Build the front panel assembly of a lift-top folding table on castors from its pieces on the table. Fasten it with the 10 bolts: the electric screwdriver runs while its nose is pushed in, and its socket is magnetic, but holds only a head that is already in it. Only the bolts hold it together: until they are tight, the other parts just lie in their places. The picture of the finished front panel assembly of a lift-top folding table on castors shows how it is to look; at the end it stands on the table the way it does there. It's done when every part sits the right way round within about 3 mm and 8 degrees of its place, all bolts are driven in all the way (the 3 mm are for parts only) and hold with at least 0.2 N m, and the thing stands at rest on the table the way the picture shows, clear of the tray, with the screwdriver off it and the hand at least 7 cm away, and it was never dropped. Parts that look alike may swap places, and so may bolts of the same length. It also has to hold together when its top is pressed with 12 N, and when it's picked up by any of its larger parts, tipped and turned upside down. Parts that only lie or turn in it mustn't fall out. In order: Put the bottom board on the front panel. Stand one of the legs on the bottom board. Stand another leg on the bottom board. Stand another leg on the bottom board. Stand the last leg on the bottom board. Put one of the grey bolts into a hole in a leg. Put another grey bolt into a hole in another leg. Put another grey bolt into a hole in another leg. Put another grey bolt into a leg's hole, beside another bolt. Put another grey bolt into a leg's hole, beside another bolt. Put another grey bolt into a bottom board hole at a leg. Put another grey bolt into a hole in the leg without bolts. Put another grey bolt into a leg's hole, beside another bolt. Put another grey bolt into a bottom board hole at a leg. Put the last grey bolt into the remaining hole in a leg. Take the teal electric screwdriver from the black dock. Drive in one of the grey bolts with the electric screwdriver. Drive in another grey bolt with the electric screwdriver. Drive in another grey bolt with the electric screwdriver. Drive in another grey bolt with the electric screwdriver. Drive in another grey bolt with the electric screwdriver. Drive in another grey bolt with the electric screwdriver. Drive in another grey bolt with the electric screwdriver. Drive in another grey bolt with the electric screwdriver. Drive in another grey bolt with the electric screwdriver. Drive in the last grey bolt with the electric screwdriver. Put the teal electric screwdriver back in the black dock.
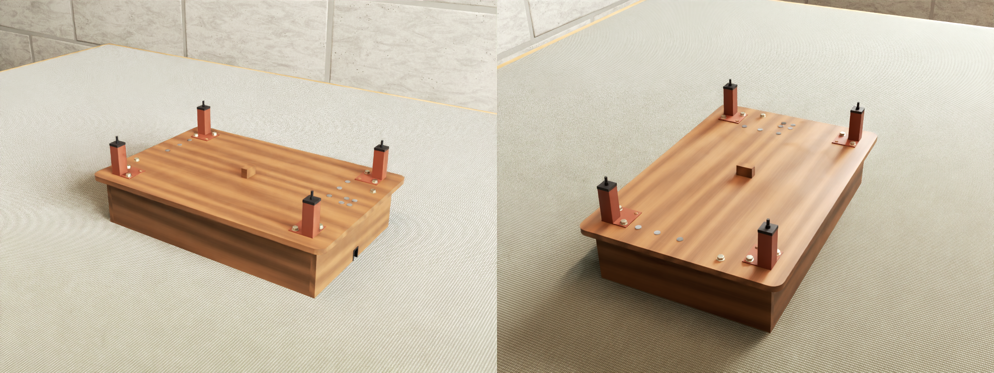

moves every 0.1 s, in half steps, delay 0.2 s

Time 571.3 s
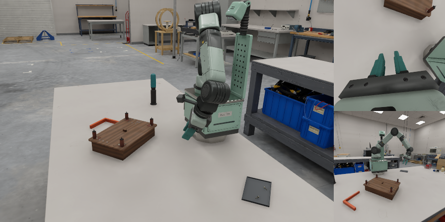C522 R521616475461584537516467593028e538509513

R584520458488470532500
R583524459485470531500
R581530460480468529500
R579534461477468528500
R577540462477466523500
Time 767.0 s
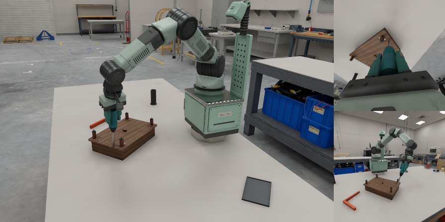C522 R445613500487593535420511441037e516520514

R497458523476510491500
R494464536472512491500
R495472539470514491500
R498476540471516493500
R501478537473516494500
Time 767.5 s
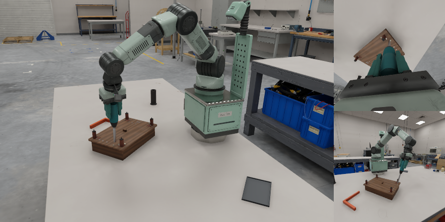C522 R445606505495598520415506447037e512509526

R503482531479514496500
R507492516486510498500
R508500503
R504502498497502499500
R502500499
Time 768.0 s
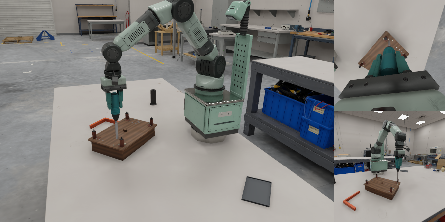C522 R445602513500600500410500457037e512502537

hold
hold
hold
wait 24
R500502500
R503506501
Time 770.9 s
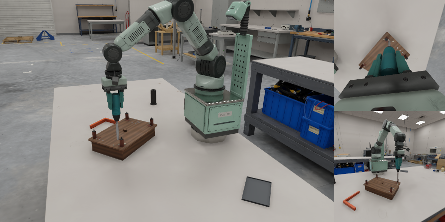C522 R446603513500600500410500457037e511502537

R503510501
R502510499
R500510500
R500508500
R501508502
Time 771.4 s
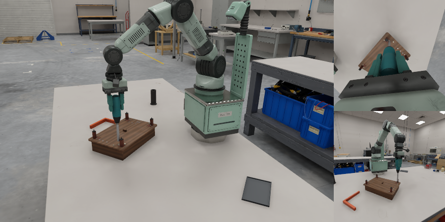C522 R446606513500600500410500457037e511503536

R500508500
R500508500
R500508500
R500508500
R500506500
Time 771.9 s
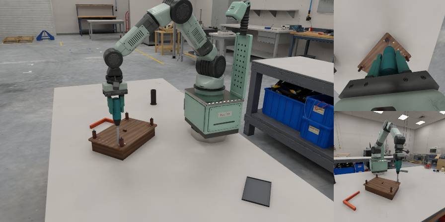C522 R446609513500600500410500457037e510504535

R500506500
R498506501
R500508500
R501510502
hold
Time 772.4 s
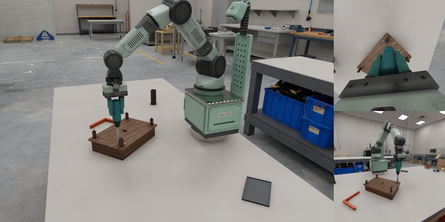C522 R446610513500600500410500457037e509504535

hold
R500506500
hold
hold
hold
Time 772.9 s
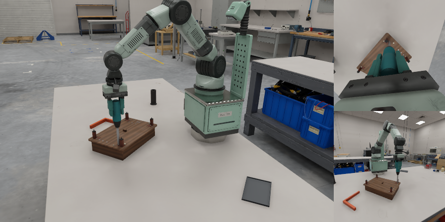C522 R446610513500600500410500457037e509504535

hold
R501508502
hold
hold
hold
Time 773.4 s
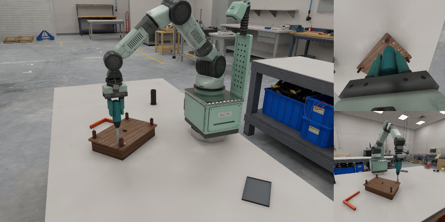C522 R446611513500600499410500457037e509505535

hold
hold
R500508500
hold
hold
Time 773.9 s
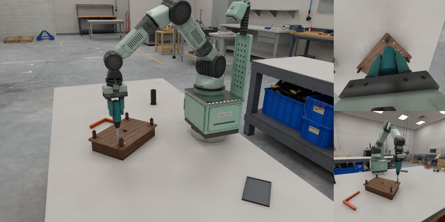C522 R446611513500600499410500457037e509505535

hold
hold
hold
hold
R501508502
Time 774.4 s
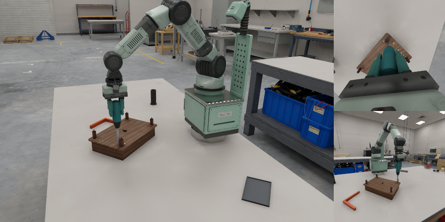C522 R446611513500600500410500457037e509505535

hold
hold
hold
hold
hold
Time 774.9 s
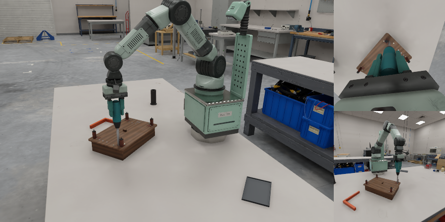C522 R446611513500600499410500457037e509505535

R500508500
hold
hold
hold
hold
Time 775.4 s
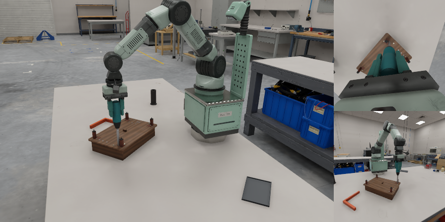C522 R446611513500600500410500457037e508505535

hold
R503508501
hold
hold
hold
